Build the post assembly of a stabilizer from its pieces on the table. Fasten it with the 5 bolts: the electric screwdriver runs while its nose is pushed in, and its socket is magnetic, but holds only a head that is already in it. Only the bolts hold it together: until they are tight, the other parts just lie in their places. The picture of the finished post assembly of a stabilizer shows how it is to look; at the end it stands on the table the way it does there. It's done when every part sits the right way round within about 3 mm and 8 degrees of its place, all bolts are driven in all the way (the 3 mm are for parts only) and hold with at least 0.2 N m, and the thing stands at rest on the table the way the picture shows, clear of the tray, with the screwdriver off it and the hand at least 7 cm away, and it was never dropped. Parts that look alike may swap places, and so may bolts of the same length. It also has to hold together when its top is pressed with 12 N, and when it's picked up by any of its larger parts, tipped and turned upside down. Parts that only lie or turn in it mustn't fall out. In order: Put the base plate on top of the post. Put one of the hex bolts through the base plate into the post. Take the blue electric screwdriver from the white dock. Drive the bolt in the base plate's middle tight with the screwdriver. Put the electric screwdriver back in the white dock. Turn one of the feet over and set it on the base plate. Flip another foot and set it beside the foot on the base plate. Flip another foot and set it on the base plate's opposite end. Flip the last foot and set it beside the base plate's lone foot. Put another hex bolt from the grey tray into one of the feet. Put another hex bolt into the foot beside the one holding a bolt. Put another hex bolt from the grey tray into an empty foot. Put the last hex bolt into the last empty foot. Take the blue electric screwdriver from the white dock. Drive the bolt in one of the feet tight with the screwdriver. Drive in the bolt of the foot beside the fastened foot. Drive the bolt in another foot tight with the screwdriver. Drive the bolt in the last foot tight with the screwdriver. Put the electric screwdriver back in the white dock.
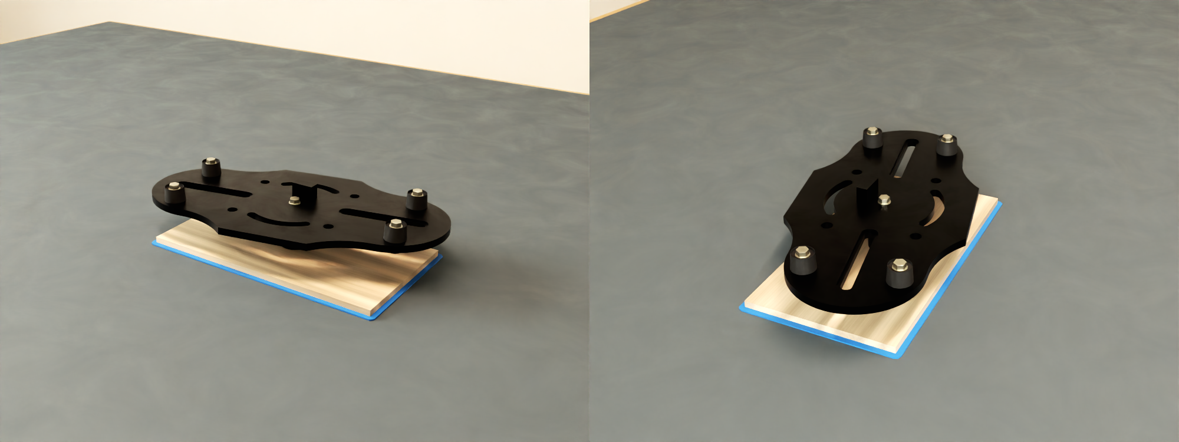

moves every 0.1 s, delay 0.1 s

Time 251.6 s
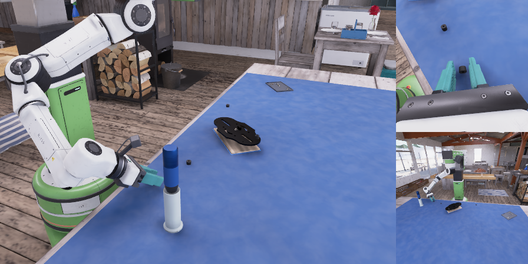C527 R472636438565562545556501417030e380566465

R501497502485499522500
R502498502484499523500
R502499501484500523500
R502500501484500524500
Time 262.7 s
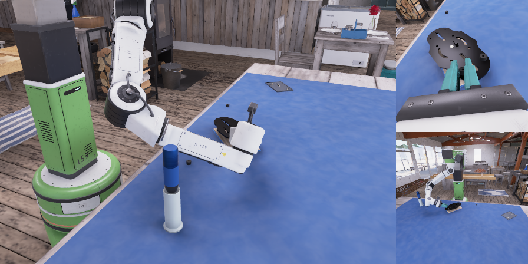C527 R541626487510545589599500489015e455577435

R500501500
R500501500
R500502500
R500500500
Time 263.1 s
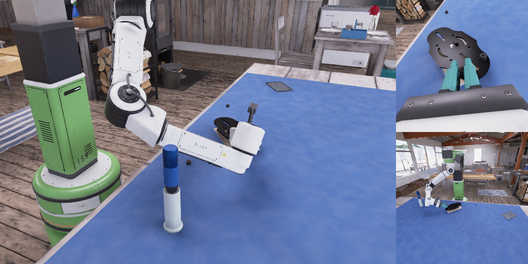C527 R541626487510545589599500489015e455577435

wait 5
R500499500500500500513
hold
hold
hold
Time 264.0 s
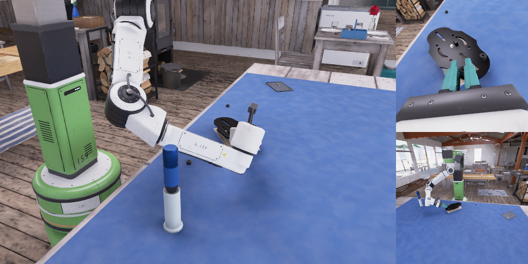C527 R541626487510545589599500489015e455577435

hold
hold
hold
hold
hold
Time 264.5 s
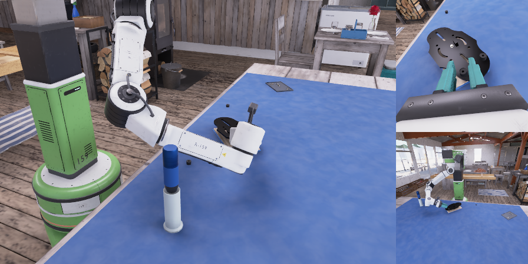C527 R541626487510545589599500489028e455577435

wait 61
R499499500
R499496502
R499494504498499500500
R499491509496497500500
R498490515494495500510
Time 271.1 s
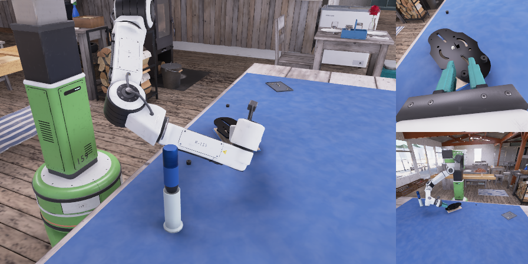C527 R540625488509547588599500490028e455576435

R497489523491493500500
R497489530488491500500
R496490536486489500500
R495493542484488499500
